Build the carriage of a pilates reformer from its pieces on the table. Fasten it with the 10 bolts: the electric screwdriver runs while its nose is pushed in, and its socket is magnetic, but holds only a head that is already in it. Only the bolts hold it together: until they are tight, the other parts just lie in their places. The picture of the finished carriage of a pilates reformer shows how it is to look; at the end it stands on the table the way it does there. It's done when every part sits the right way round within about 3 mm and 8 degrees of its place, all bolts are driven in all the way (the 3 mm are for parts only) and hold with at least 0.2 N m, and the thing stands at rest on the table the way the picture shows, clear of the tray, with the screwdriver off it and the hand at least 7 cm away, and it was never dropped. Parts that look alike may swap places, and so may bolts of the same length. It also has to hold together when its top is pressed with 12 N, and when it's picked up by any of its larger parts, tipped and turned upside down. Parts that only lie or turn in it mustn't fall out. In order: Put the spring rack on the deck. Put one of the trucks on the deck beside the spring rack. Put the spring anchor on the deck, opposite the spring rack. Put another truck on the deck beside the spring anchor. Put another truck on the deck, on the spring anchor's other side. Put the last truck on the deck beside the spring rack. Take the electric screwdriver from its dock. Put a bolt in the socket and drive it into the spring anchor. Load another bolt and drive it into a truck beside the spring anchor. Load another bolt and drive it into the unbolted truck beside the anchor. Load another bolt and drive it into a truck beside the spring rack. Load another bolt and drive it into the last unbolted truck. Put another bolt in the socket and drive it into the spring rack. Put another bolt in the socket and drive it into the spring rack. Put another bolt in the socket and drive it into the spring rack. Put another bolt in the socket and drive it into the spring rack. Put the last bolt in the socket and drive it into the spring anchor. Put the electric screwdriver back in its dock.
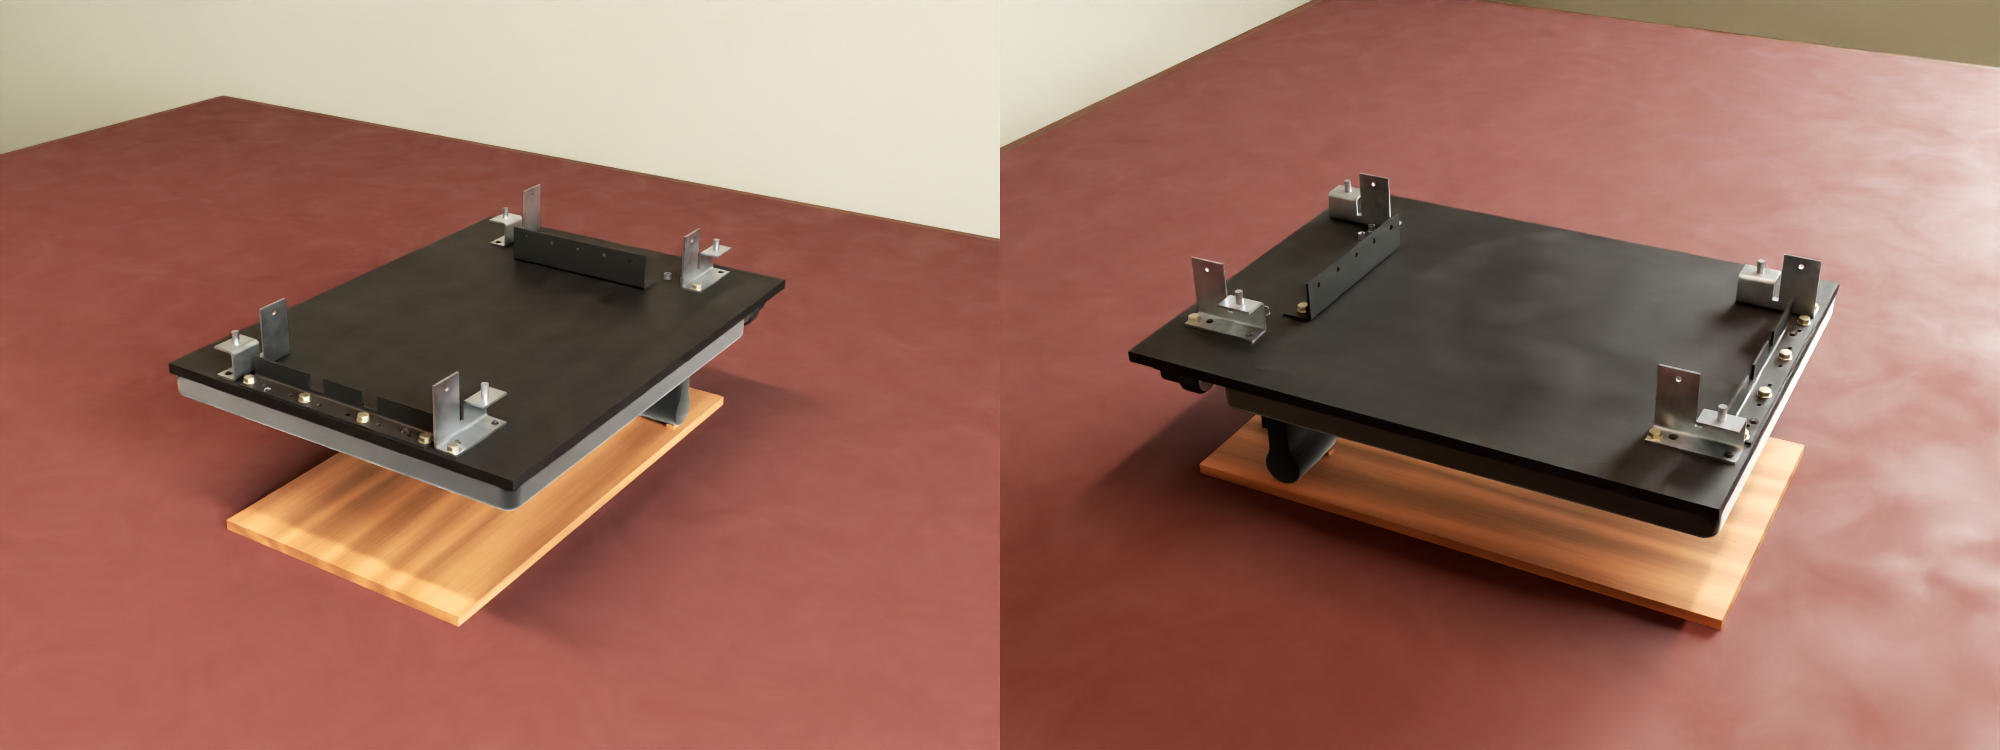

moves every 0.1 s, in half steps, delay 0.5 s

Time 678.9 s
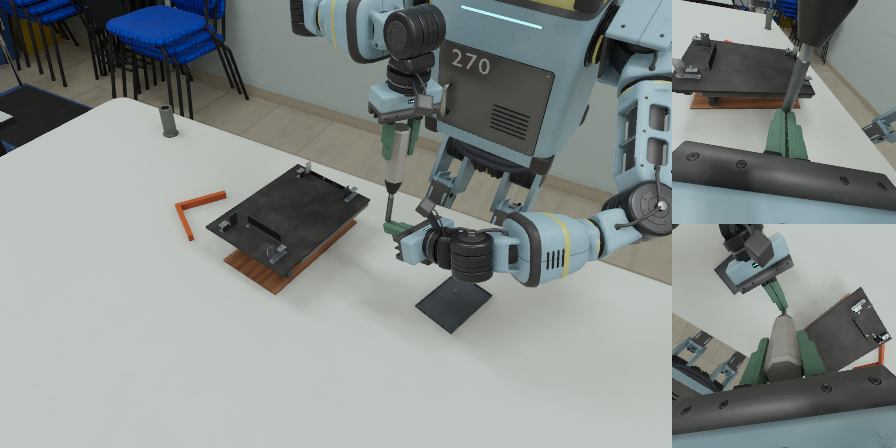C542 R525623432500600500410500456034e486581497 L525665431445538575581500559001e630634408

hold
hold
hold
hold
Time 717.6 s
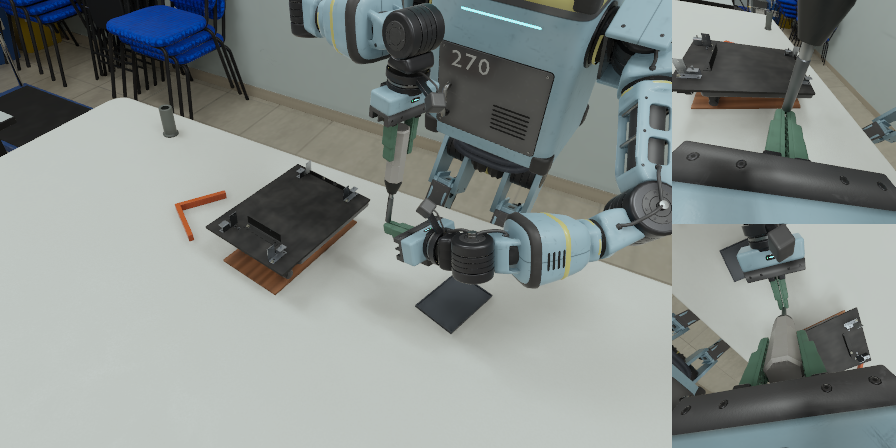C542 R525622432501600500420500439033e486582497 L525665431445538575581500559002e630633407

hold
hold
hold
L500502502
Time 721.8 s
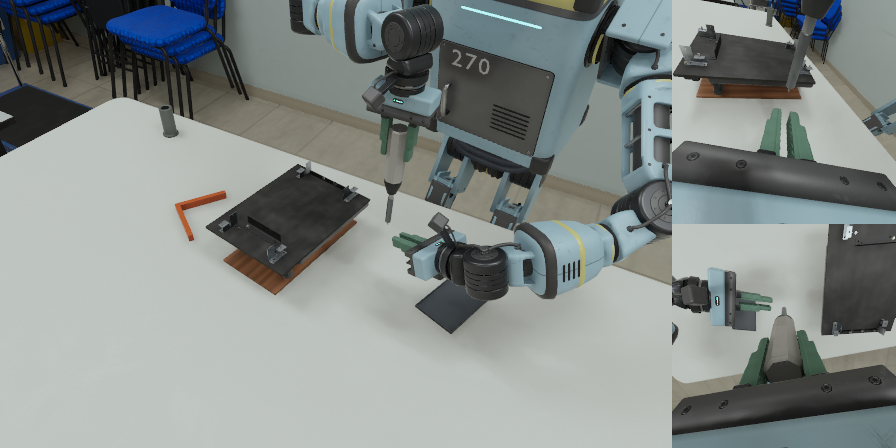C542 R524623432500600500412501548033e486580497 L531668424445539574580499559009e633631406

R402496504 L591476458474484458500
R406496505 L591476460473484460500
R415496504 L584476464475484464500
R415496504 L582476463475482466500
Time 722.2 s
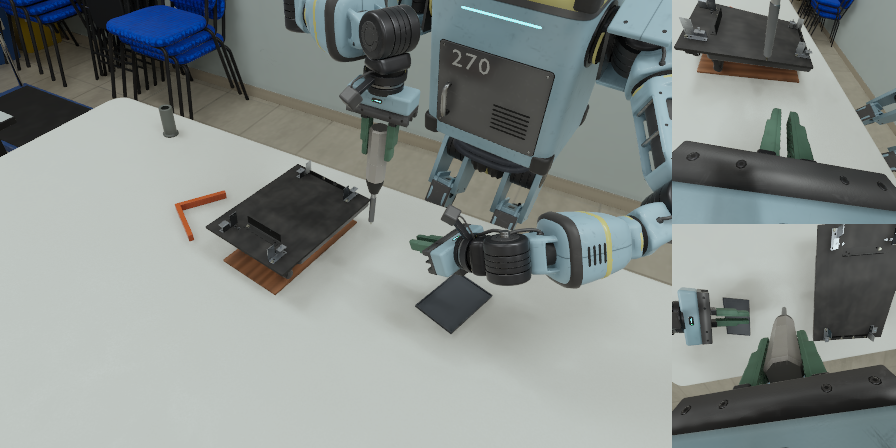C542 R514623432501600500412501548033e482581501 L540666420450554567577493563009e642624401

R408496505 L589474458473480466500
R414500506 L593472455469480465500
R433506504 L591472455467478465500
R453518501 L583474459470480469500
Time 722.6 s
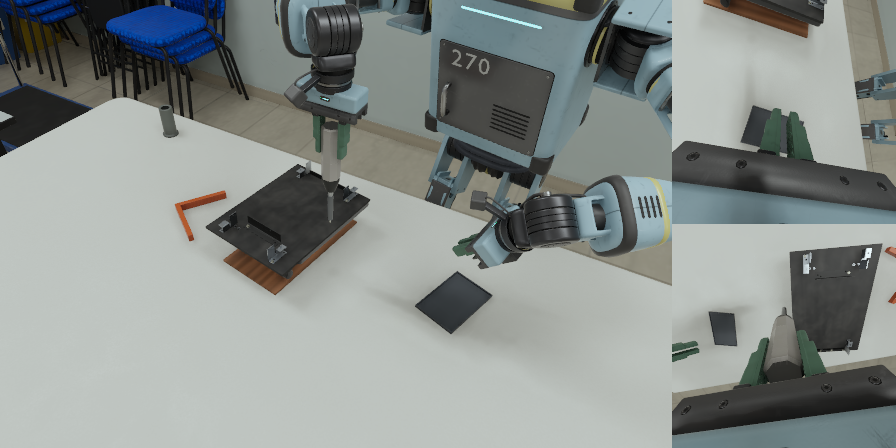C542 R493623433501600500412501548033e477581507 L560661411464579549565484574009e656609397

R472528500 L565478467475484476500
R486538500 L550484475480488481500
R496542499 L537486481484490486500e510482501
R502538500 L522492489491494491500
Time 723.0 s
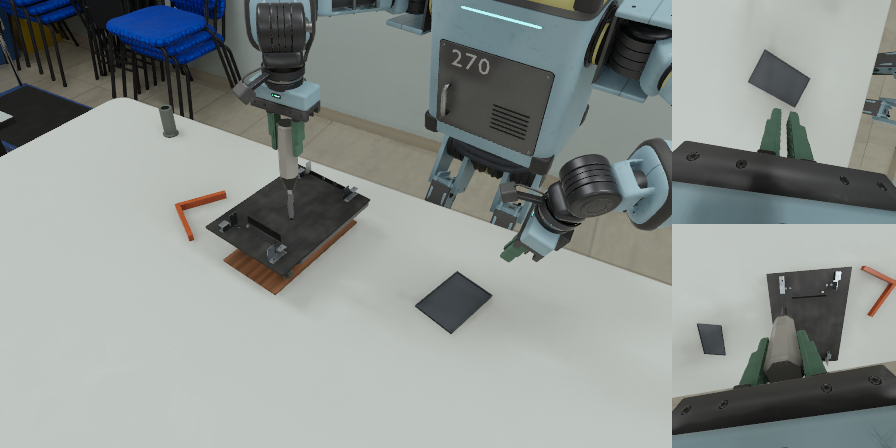C542 R474623434501600500412501548033e475581510 L579655402480595525549487586009e666599397

R502528500 L509496495
R500518498
R502514498
R502508500
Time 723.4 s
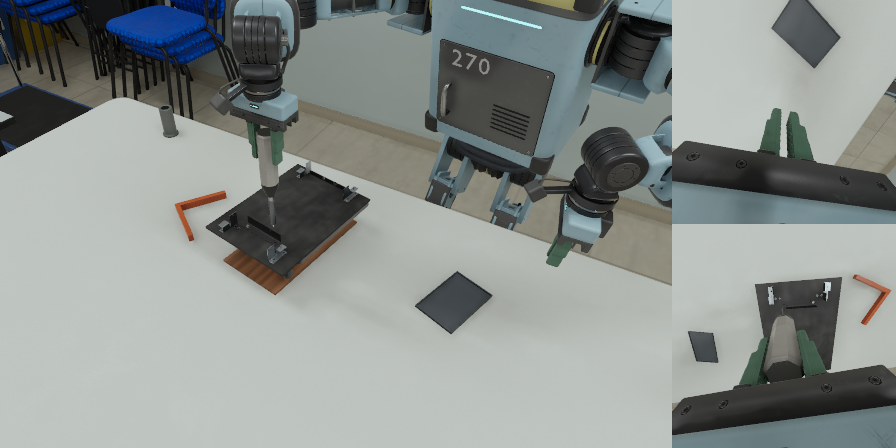C542 R466630434500600499412501548033e474584511 L594650395496600504535497594009e673594399

hold
hold
hold
hold
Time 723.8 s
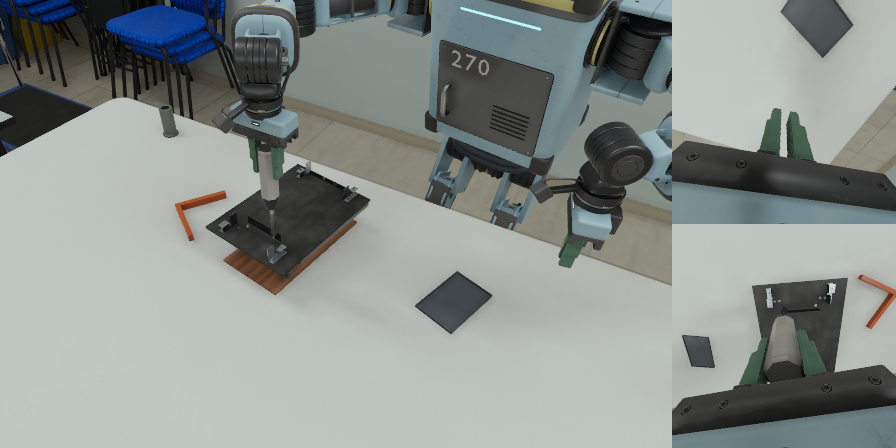C542 R466637434500600499412501548033e474588511 L597648393500600500532500595009e674592399

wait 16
R502500500
R502502500
R502502502
R502502502500502500500
R500502502
hold
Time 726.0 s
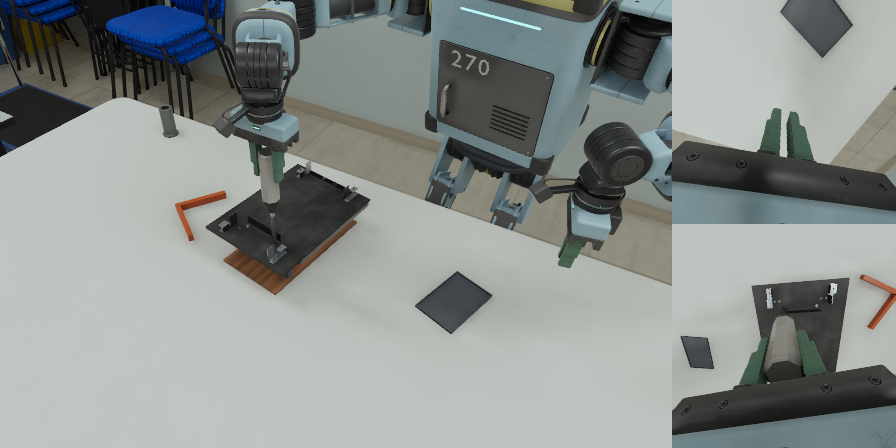C542 R466638434500600500412501548033e474588511 L597649393500600500533500595009e673592399

hold
hold
hold
hold
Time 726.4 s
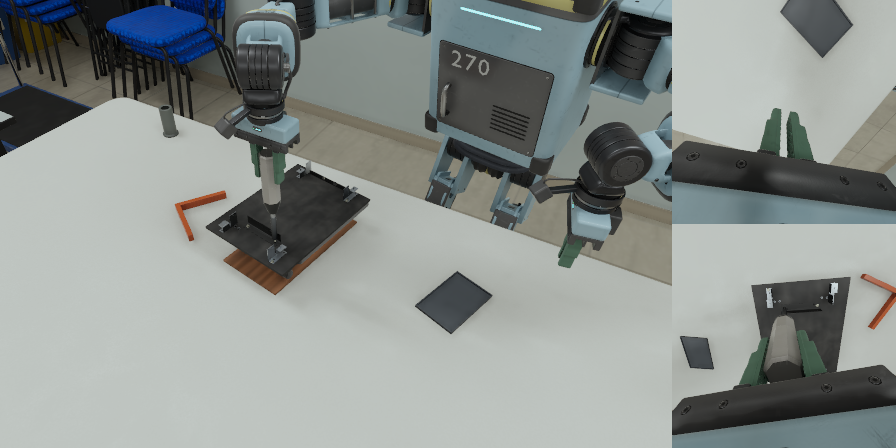C542 R467639434500600499413501549033e474589511 L597649393500600500533500595009e673592399

R502498500
hold
R502500500
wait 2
R500498502
R500500502
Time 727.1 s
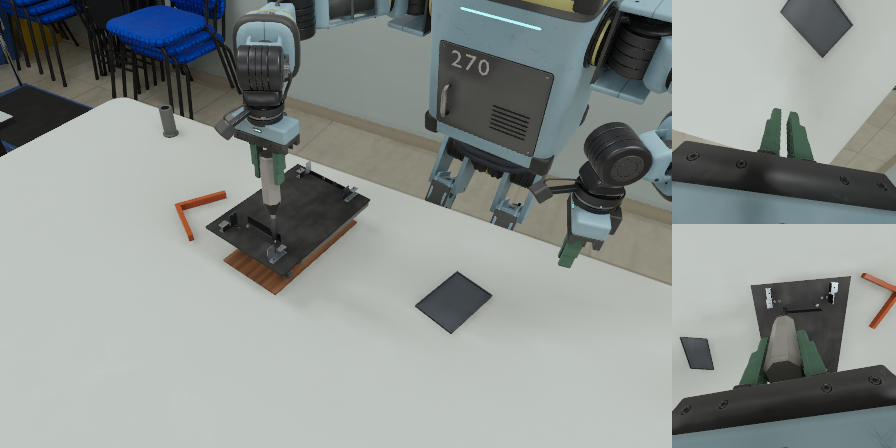C542 R467640435500600500413501549033e474589511 L597649393500600500533500595009e673592399

hold
R500500500
R498500498
hold
R500502500
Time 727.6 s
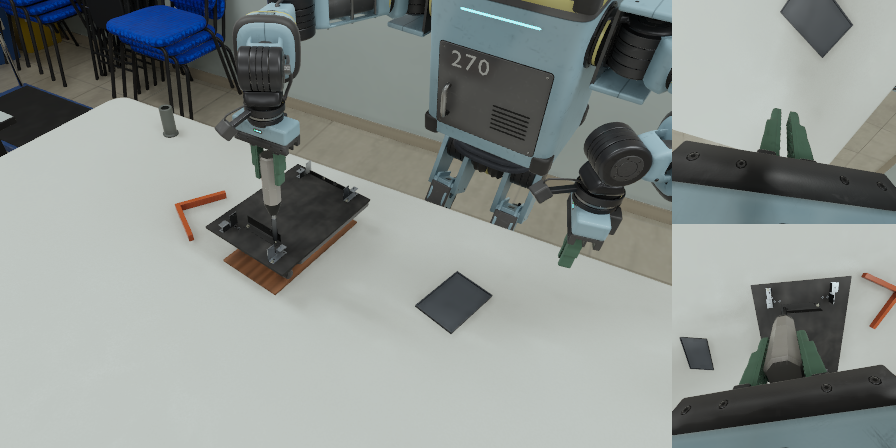C542 R467640435500600500413501549033e474589512 L597649393500600500533500595009e673592399

hold
hold
hold
hold
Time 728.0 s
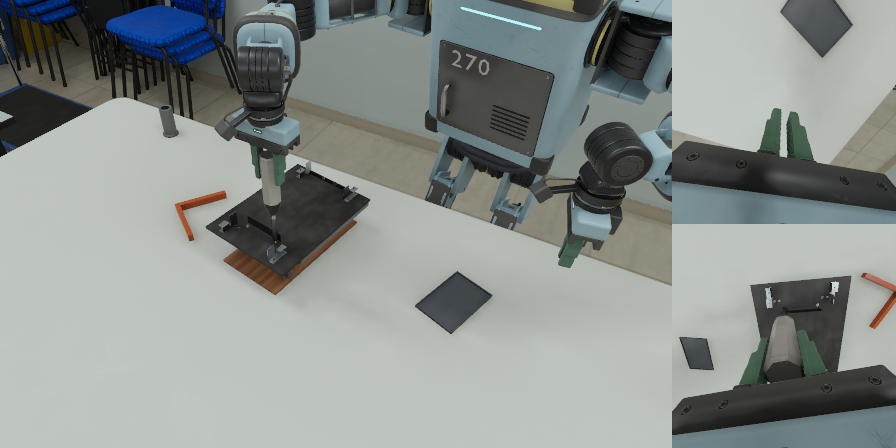C542 R467640435501600500413501549033e474589511 L597649393500600500533500595009e673592399

hold
hold
hold
hold
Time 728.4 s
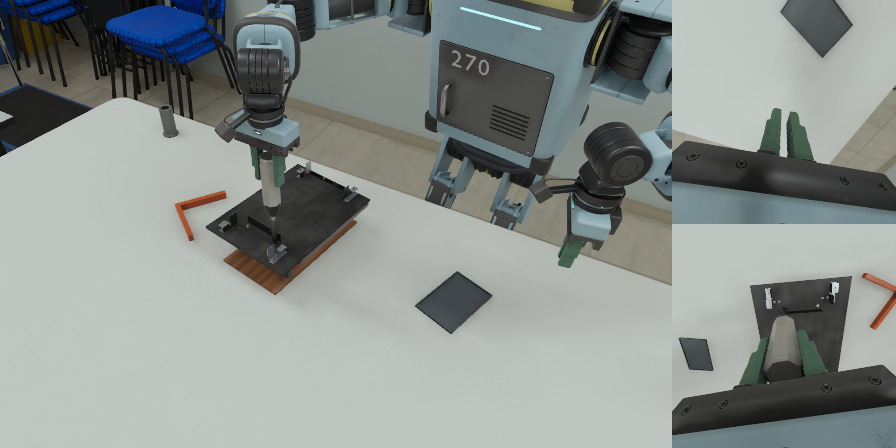C542 R467641435500600499413501549033e474590512 L597649393500600500533500595009e673592399

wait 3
R502500500
R500502500
R500504500
R500504502
R500506502
R500510500
R500512500
R500512500
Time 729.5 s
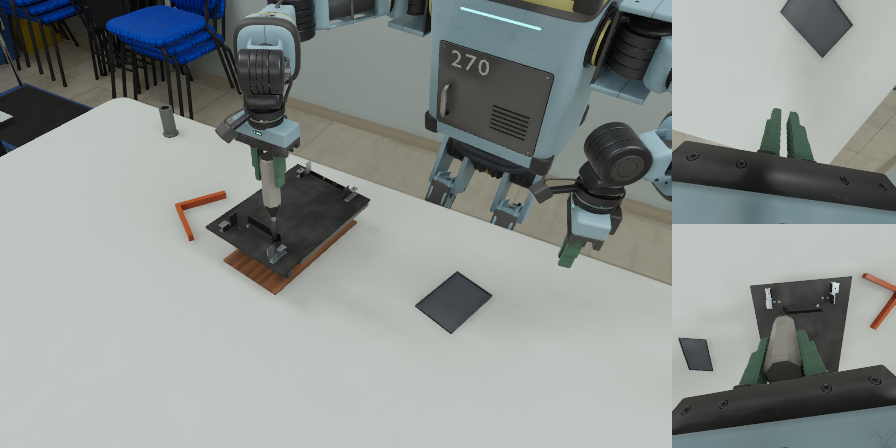C542 R467641435500600500413500549033e474590511 L597649393500600500533500595009e673592399

R500512500
hold
hold
hold
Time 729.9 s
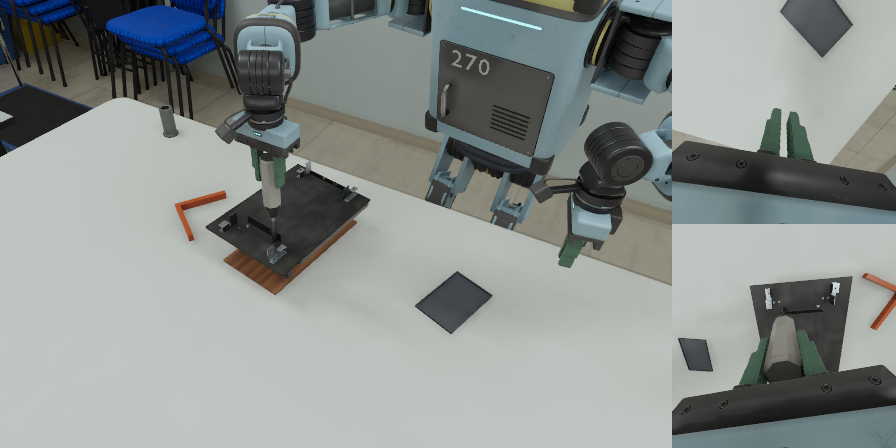C542 R467642435500600499413501549033e474590512 L597649393500600500533500595009e673592399

hold
hold
hold
hold
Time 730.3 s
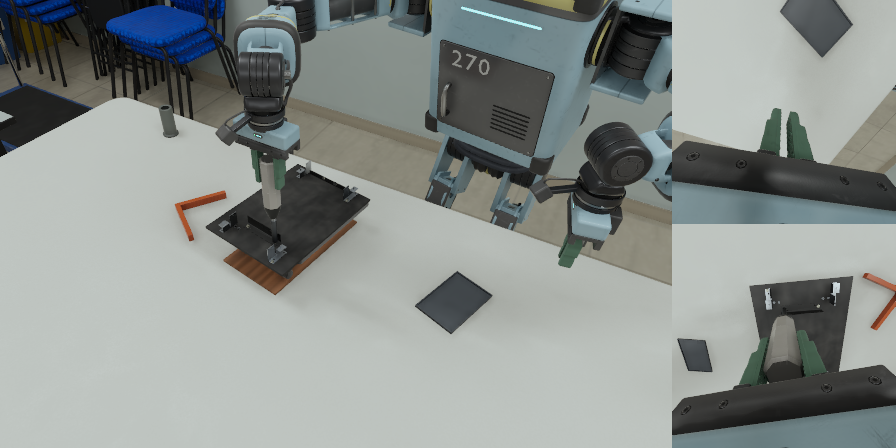C542 R467642435500600499413500549033e474590511 L597649393500600500533500595009e673592399

hold
hold
hold
hold
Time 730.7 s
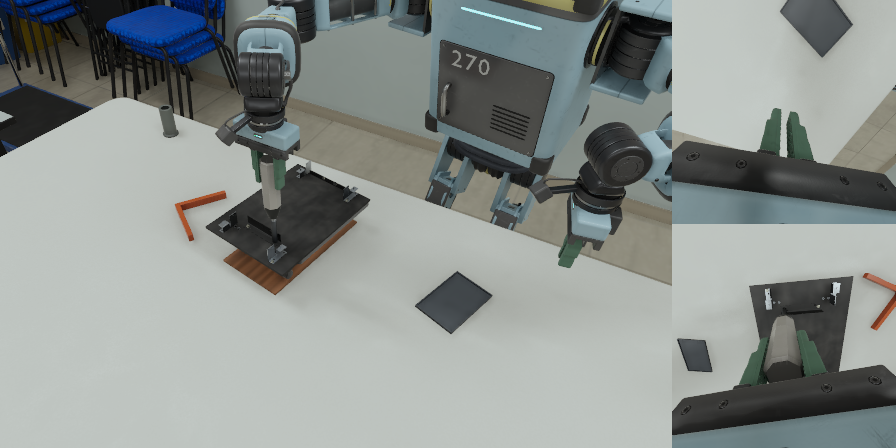C542 R467642435500600500413500549033e474591511 L597649393500600500533500595009e673592399

hold
hold
hold
hold
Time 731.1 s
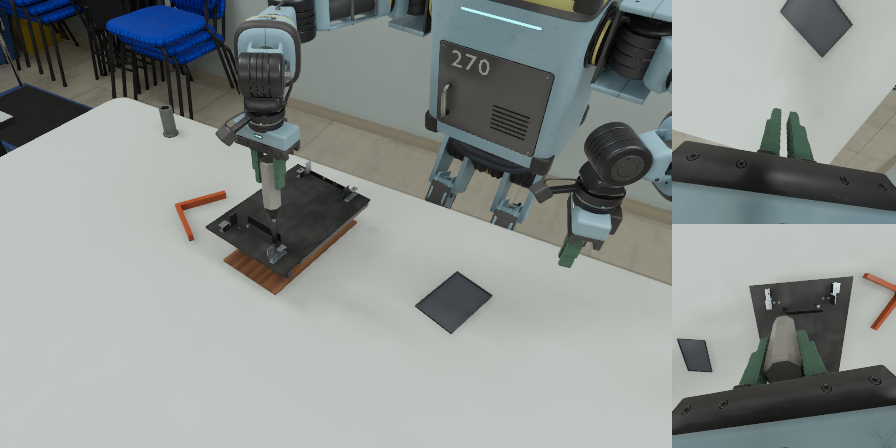C542 R467643435500600500413500549033e474591511 L597649393500600500533500595009e673592399

hold
hold
hold
hold
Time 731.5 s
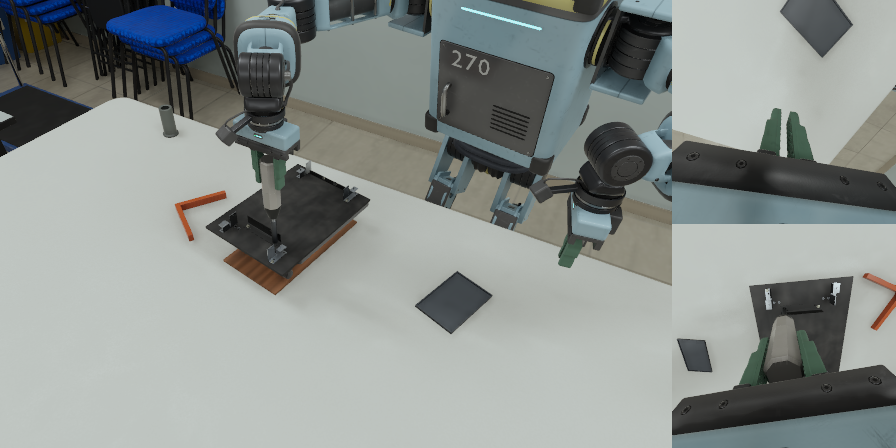C542 R467643435500600500413500549033e474591511 L597649393500600500533500595009e673592399

hold
hold
hold
hold
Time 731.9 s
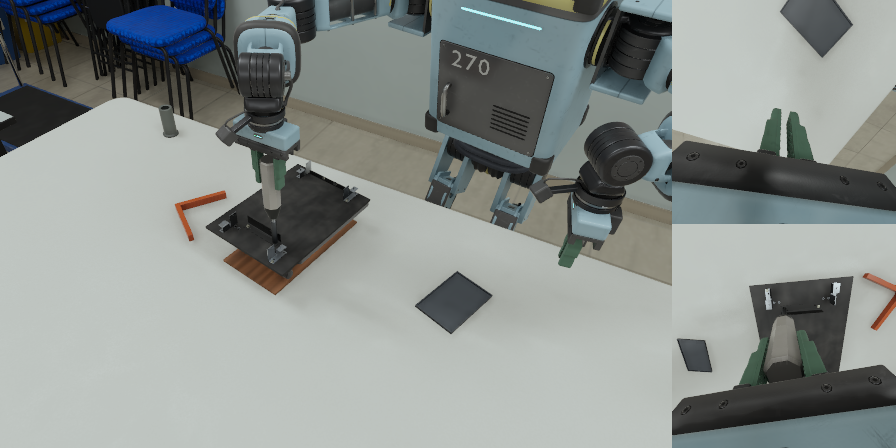C542 R467643435500600500413500549033e474591511 L597649393500600500533500595009e673592399

hold
hold
hold
hold
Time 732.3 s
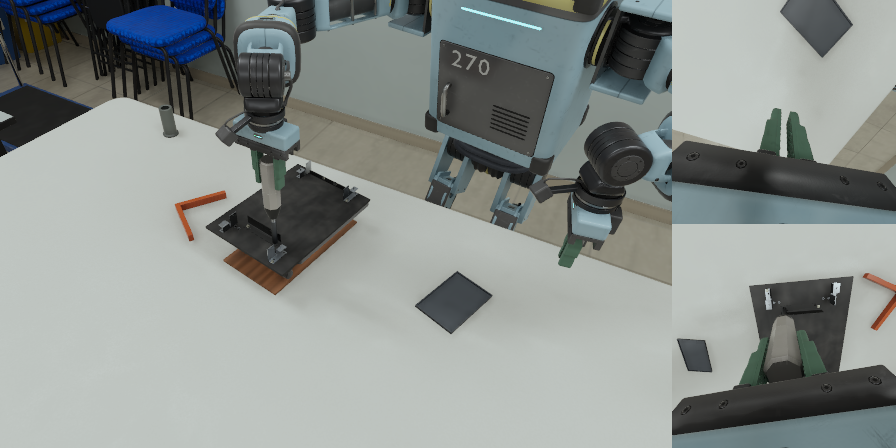C542 R467643435500600500413500549033e474591511 L597649393500600500533500595009e673592399

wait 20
R500506500 L502506498
R500504500 L505514495
R500502500 L503512494
R500500502500498500500
R500500502500496500500 L500502500498500500500
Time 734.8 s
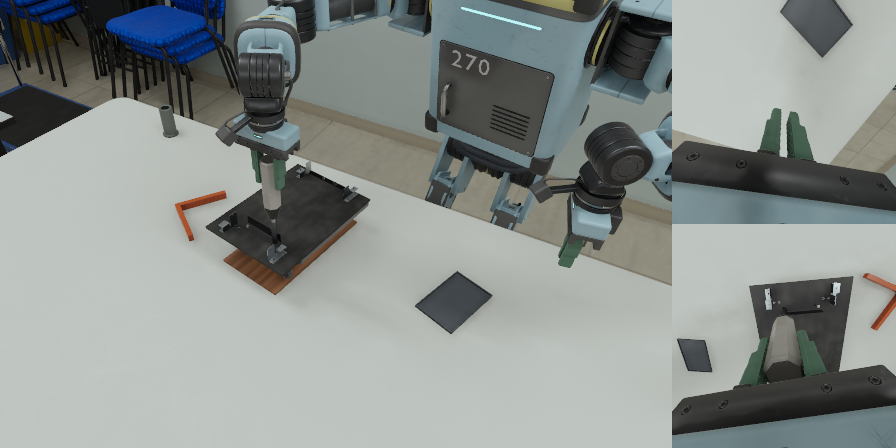C542 R467643435500600499413500549033e474591511 L597648393500600500533500595009e673592399

R500498502500494500500
R500496502502494500500
R500494502502494500500 L500500500
R500490500
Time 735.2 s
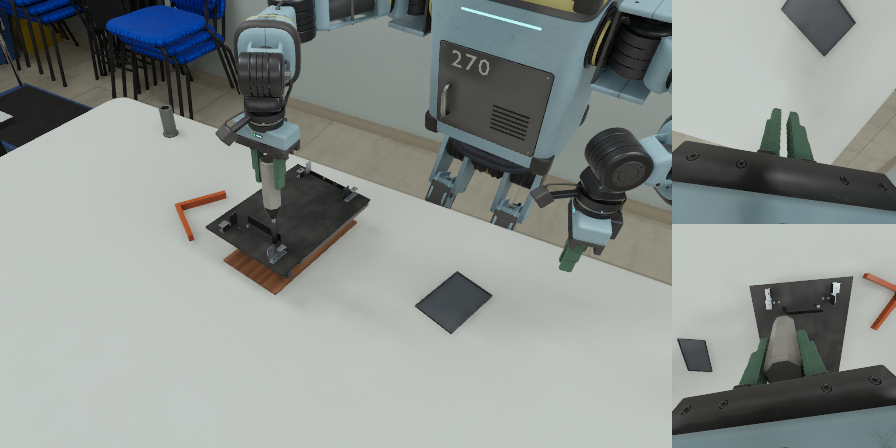C542 R467642435500600500413500549033e474590511 L598650393500600500533500595009e674593399

R500484500
R502472500
R502464500
R500452500500502500500
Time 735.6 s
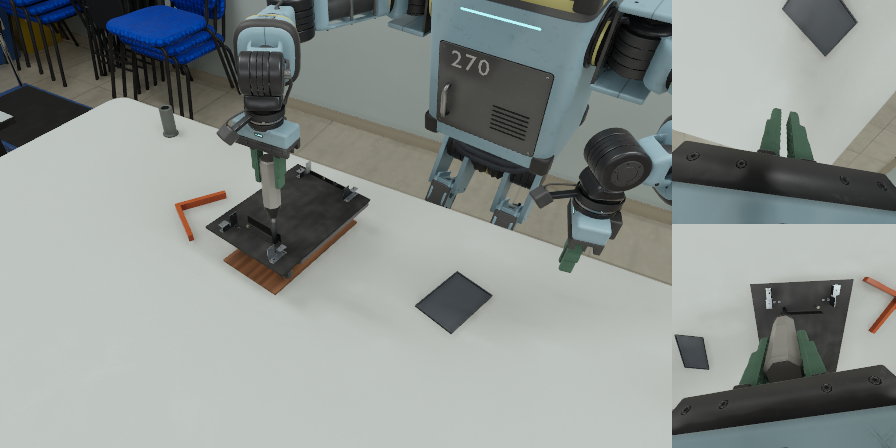C542 R467642435500600499411501545033e473590512 L598651393500600499533500595009e674593399

R495440503500504498500
R486440514500504500500
R476450529500504500500
R463470549
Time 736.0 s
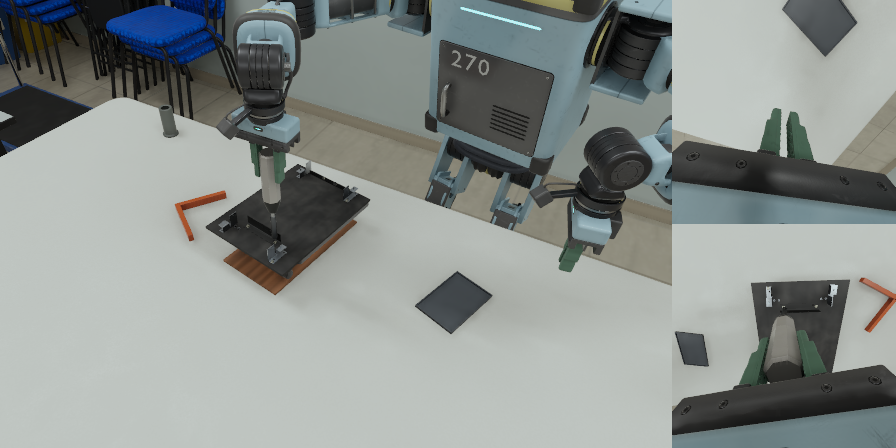C542 R467638435500600500410500544033e474589511 L597650393500600499533500595009e674593399

R450488564
R447500571500498500500
R452502568500496500500
R452502568500496500500e479498564
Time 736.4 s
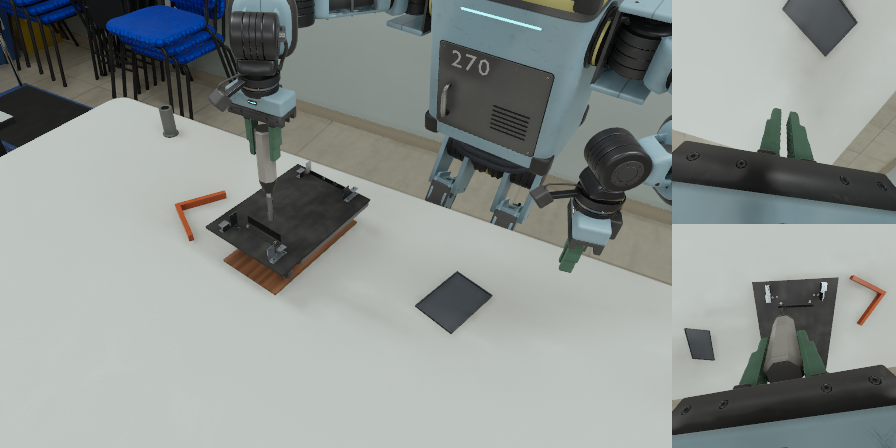C542 R465626437500600500411500546033e474583512 L598651392500600500533500595009e674593399

R447502573500496500500
R442500579500496500500
R442502579502496500500
R440500578500496500500
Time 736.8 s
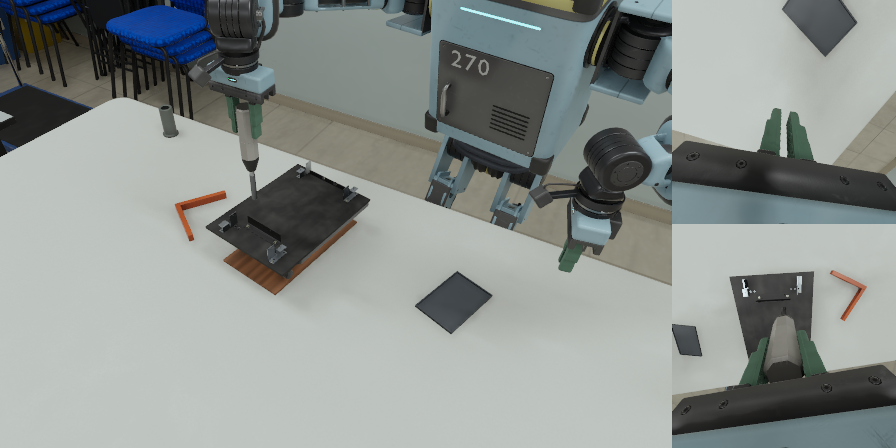C542 R454624451500600500411500546033e467582524 L597651393500600500533500595009e674593399

R442500579500496500500
R444502581500496500500
R446502581500496500500
R444502581502496500500
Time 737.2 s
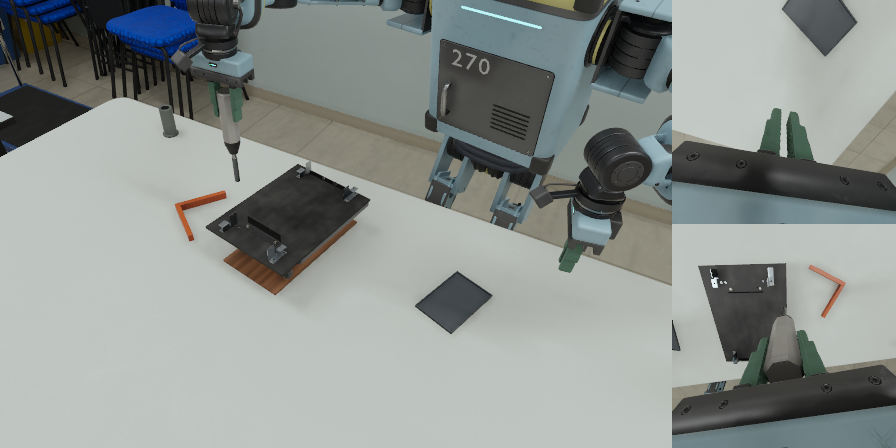C542 R442625467500600500410500543033e463583539 L597651393500600500533500595009e674593399

R444502581502496500500
R442500579500496500500
R441500576500496500500
R438500578500496500500
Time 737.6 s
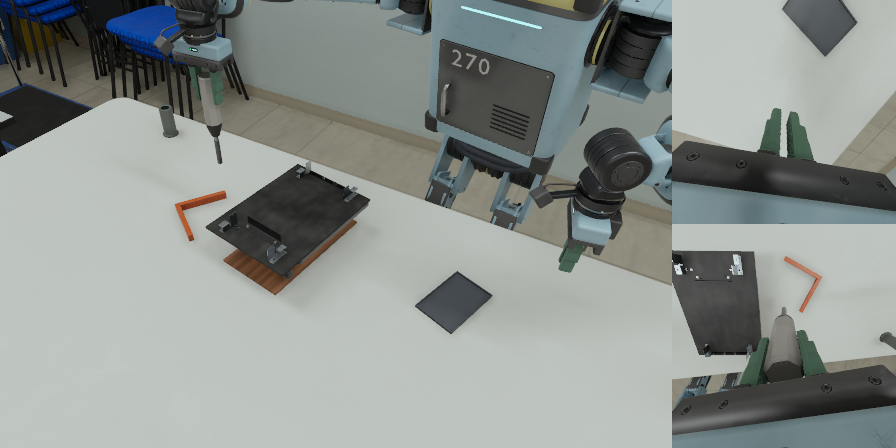C542 R430625485500600499409501540033e461584553 L598651393500600500533500595009e674593399

R440502578500496500500
R445500573500496500500
R450498564500496500500
R463498547
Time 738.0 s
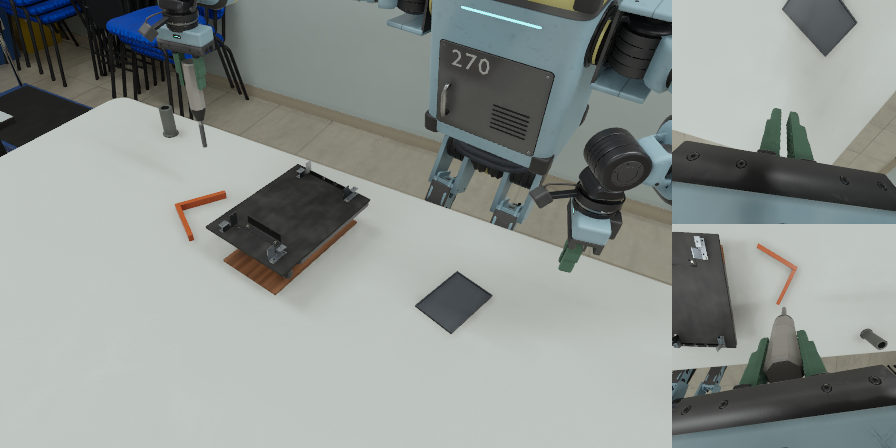C542 R417626503500600500407501537033e462584563 L597651393500600500533500595009e674593399

R477498531502498502500
R488498516
hold
hold
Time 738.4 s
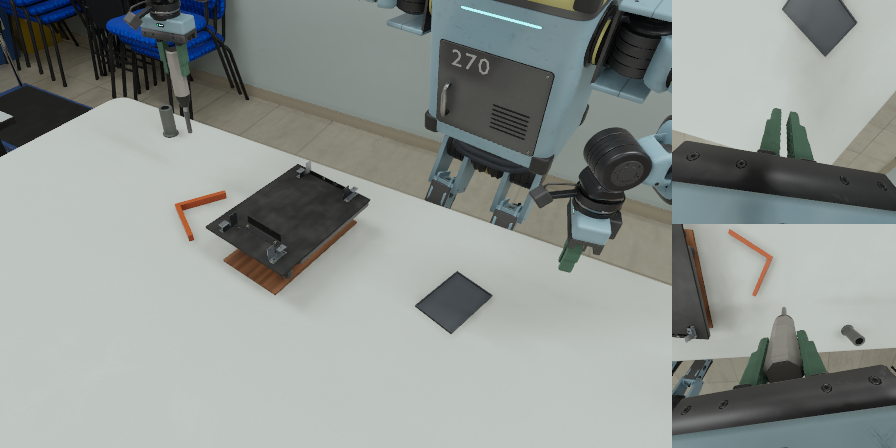C542 R404627519501600500406501534033e462585568 L597651393500600499533500595009e674593399

R502496500
hold
hold
B501496497
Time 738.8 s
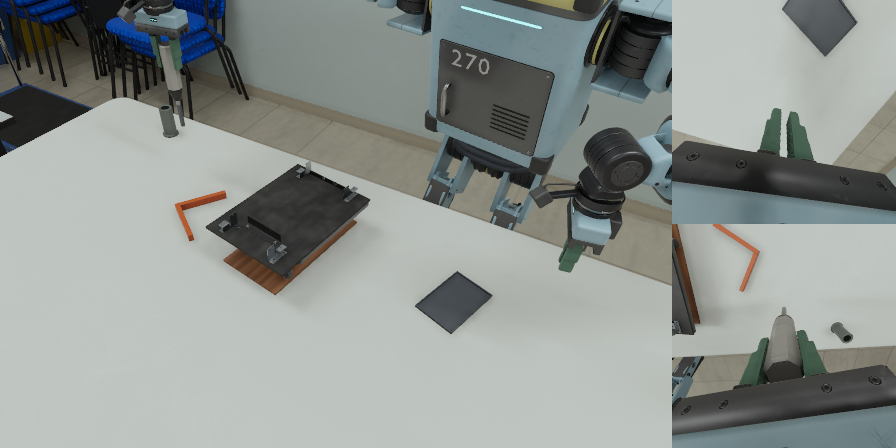C542 R399627526500600500406500533033e462584569 L597651393500600500533500595009e674593399

B503490493
B504483489
L496498501500500500500 B505477486
B507472483
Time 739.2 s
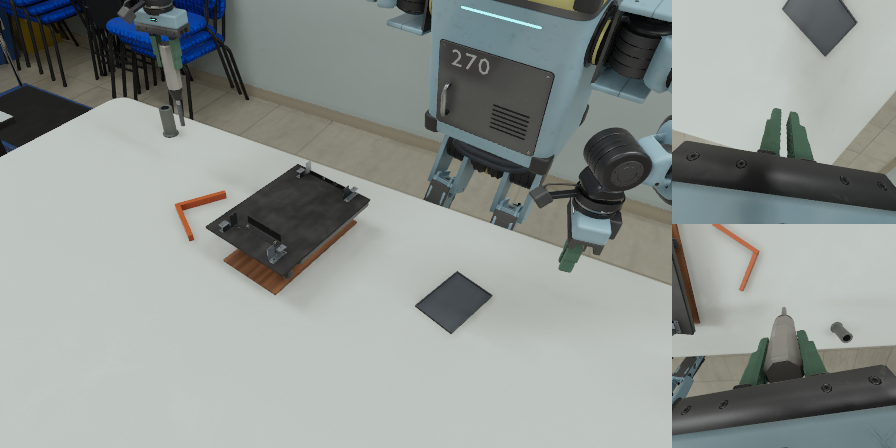C542 R400627526500600500406500533033e462584569 L597651393500600500533500595009e674593399

B508469481
B508467479
B508466478
B508467479
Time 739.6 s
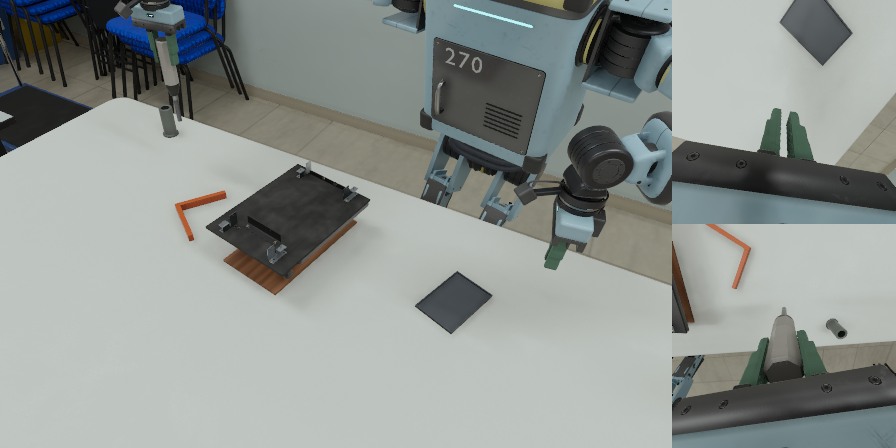C542 R395627532500600500407500536033e460584573 L590651395500600500535500594009e668593399

B507469480
B506472482
B506476485
R502496498 B505482488
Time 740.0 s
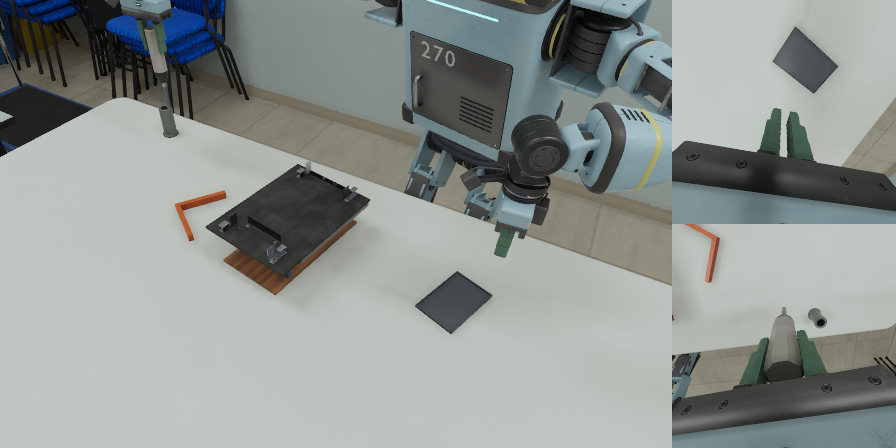C542 R383627551500600500409500541033e450584587 L569651402500600500540500591009e649593402

B503488492
hold
hold
hold
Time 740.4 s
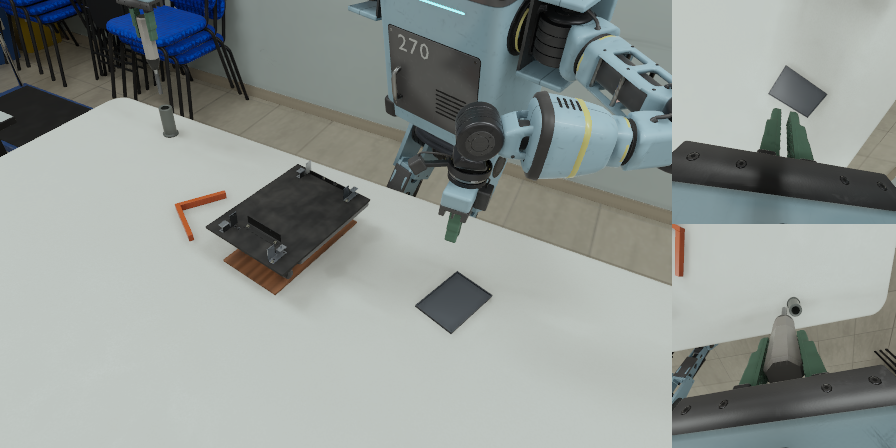C542 R373627570500600500411500547033e442584602 L550650410500600500546500589009e629593405

hold
hold
hold
hold
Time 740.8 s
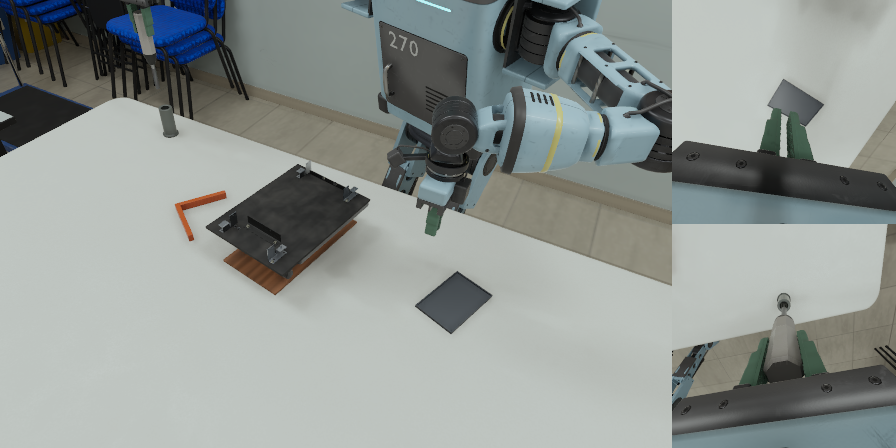C542 R370627577500600500412500548033e439584609 L543650413500600500547500588009e620593407

hold
hold
hold
hold
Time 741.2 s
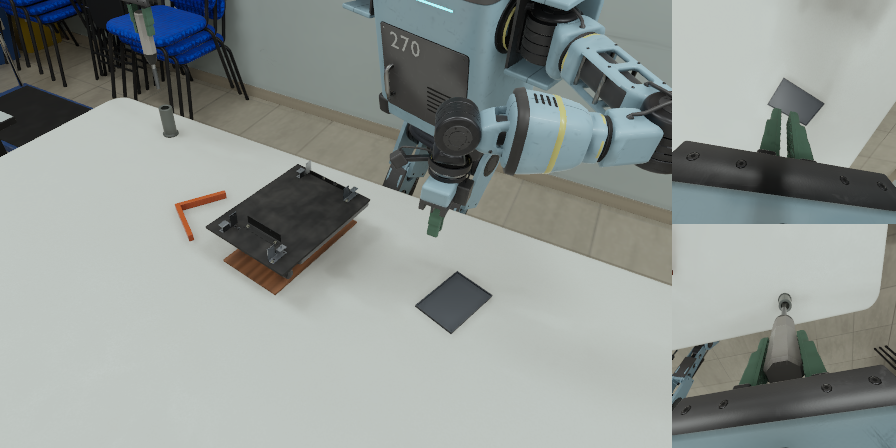C542 R370627576500600500412500548033e439584608 L544651413500600500547500588009e621593407

hold
hold
hold
hold
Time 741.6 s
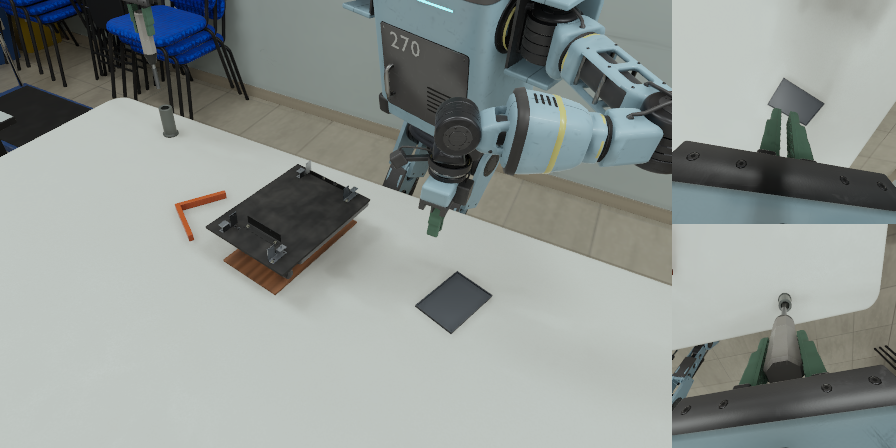C542 R370627576500600500412500548033e439584608 L544651413500600500547500588009e621593407

hold
R502502500
R502512502
R501522506
R499530506
R501544506
R501558506
R501566506
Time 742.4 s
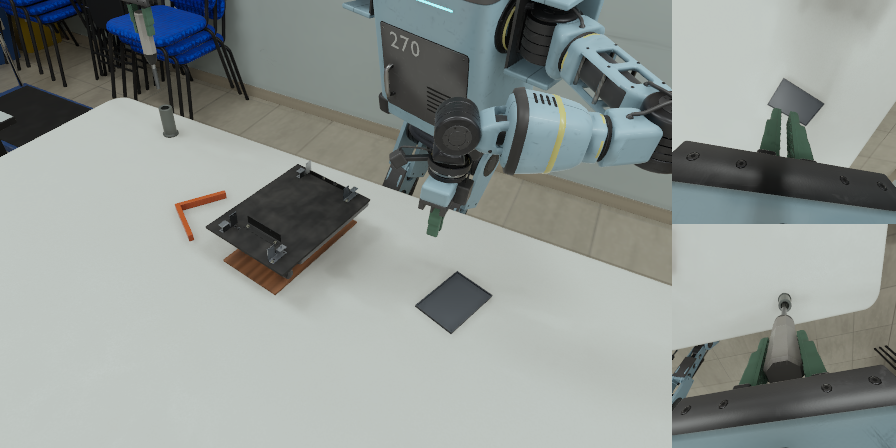C542 R370627576500600500412500548033e439584609 L544650413500600500547500588009e621593407

R501568504
R502566502
R502558498
R502550498
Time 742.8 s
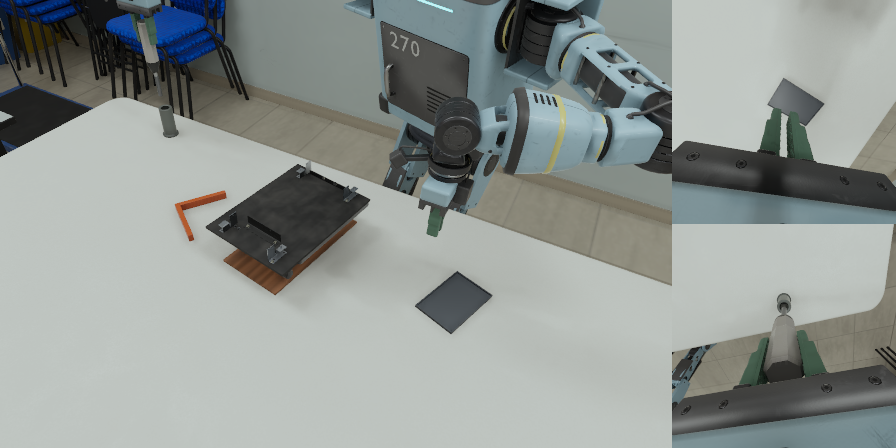C542 R370635577500600500412500548033e439587610 L544650413500600500547500588009e621593407

R502546498
R500538498
R500528500
R500516502
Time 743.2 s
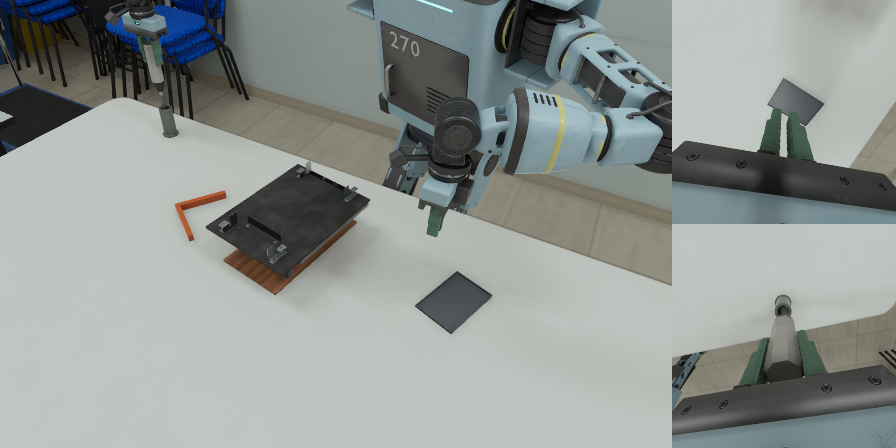C542 R370651578500600500412500548033e440592611 L544651413500600500547500588009e621593407

R500508500
R500506500
R500506498
hold
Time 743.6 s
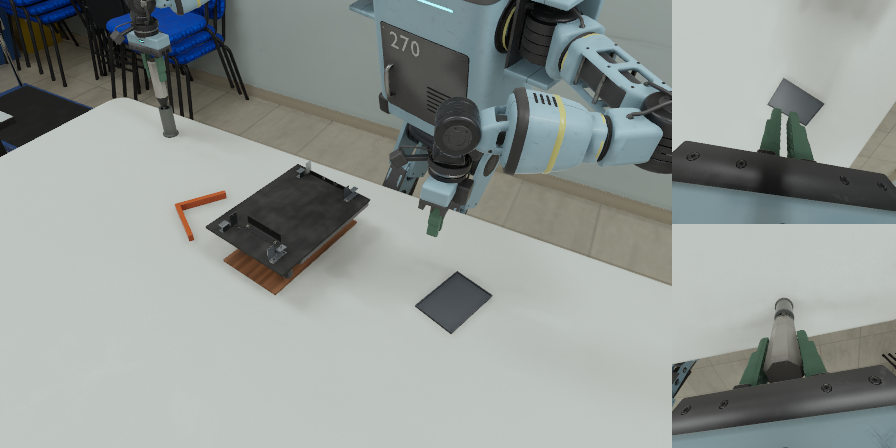C542 R371661578500600500412500548033e440596610 L544650413500600500547500588009e621593407

hold
R498500500
hold
hold
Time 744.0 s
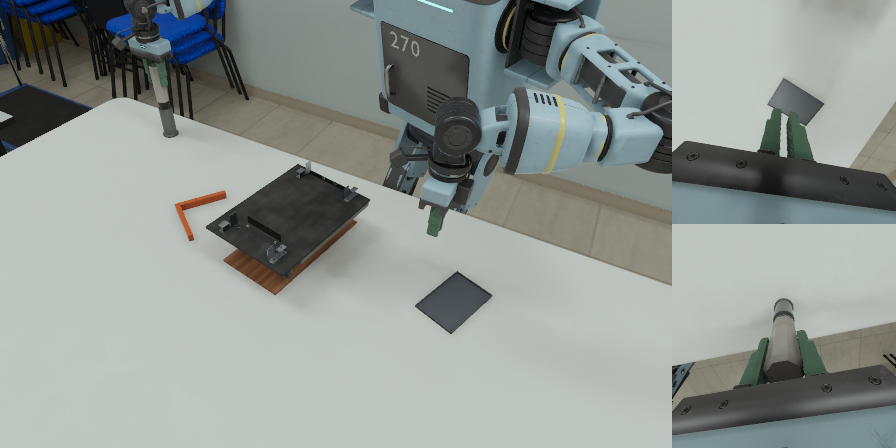C542 R371664578501600500412500548033e440597609 L544650413500600500547500588009e621593407

R498502498500500502533
hold
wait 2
R500500502
hold
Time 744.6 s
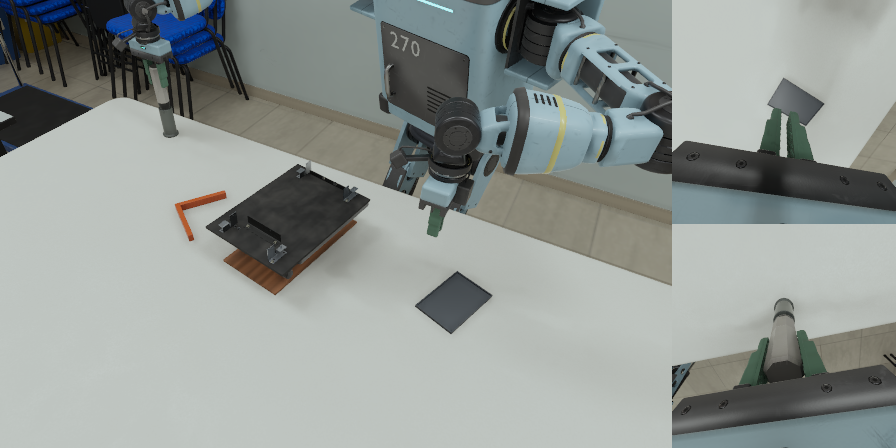C542 R371665578501600501412500548033e440598609 L544651413500600500547500588009e621593407

hold
hold
hold
hold
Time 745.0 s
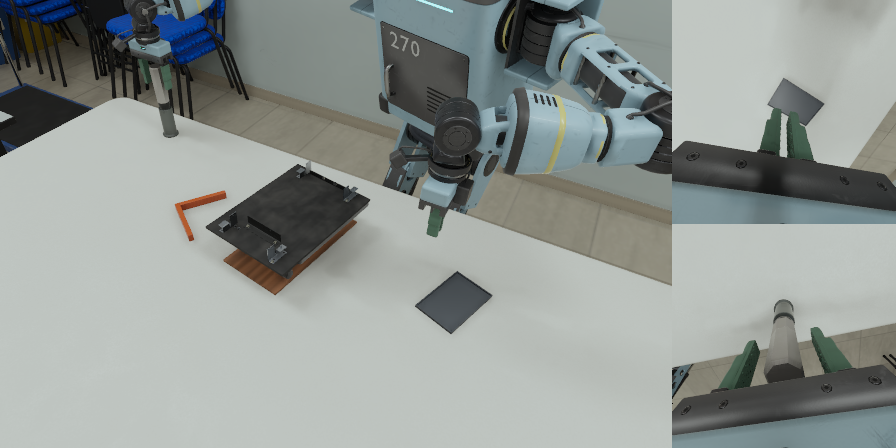C542 R370665578500600500412500548066e440598609 L544651413500600500547500588009e621593407

hold
R500496500
R500490500
R500474500
R500456502
R500438502
R500426502
R500428500
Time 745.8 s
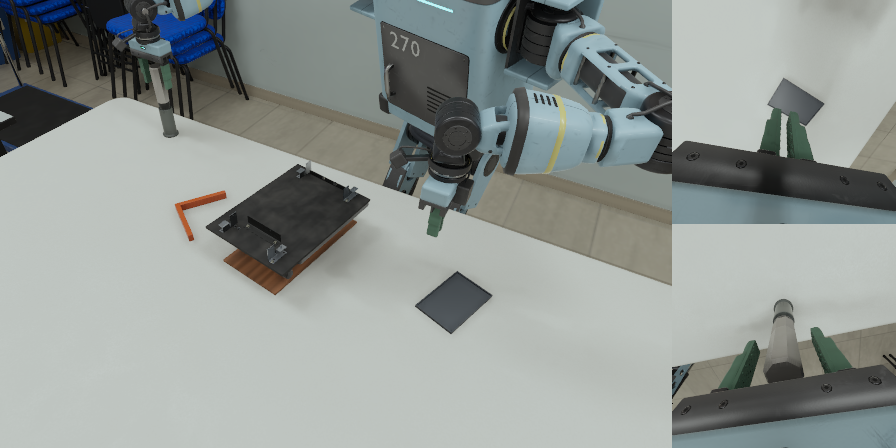C542 R370665578500600500412500548066e440598609 L544651413500600500547500588009e621593407

R500438500
R500456500
R500468500
R500482500
